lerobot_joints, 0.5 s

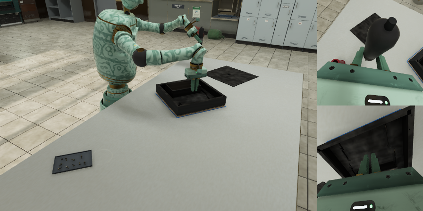R joints 81 67 -63 80 120 -117 -55, 529 -493 872, 0 0 -100, -97 -26 0, 9. L joints 84 34 -59 102 75 -90 65, 661 120 991, 68 -26 -68, -35 -94 1, 35. Torso joints 225. Base. Camera 323 -1609 1407, 0 87 -50, 100 -1 0
{"right_j1.pos": 81.2, "right_j2.pos": 67.2, "right_j3.pos": -63.1, "right_j4.pos": 80.4, "right_j5.pos": 120.0, "right_j6.pos": -117.0, "right_j7.pos": -54.9, "right_grip.pos": 8, "left_j1.pos": 84.4, "left_j2.pos": 34.1, "left_j3.pos": -59.0, "left_j4.pos": 102.3, "left_j5.pos": 75.2, "left_j6.pos": -90.2, "left_j7.pos": 65.4, "left_grip.pos": 32, "t1.pos": 225.1, "forward.pos": 0.0, "left.pos": 0.0, "turn_left.pos": 0.0}

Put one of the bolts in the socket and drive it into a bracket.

{"right_j1.pos": 81.3, "right_j2.pos": 67.1, "right_j3.pos": -63.2, "right_j4.pos": 80.6, "right_j5.pos": 120.0, "right_j6.pos": -117.2, "right_j7.pos": -54.5, "right_grip.pos": 9, "left_j1.pos": 84.3, "left_j2.pos": 34.3, "left_j3.pos": -58.8, "left_j4.pos": 102.3, "left_j5.pos": 75.2, "left_j6.pos": -90.0, "left_j7.pos": 65.2, "left_grip.pos": 0, "t1.pos": 225.1, "forward.pos": -33.8, "left.pos": -49.8, "turn_left.pos": -5.5}
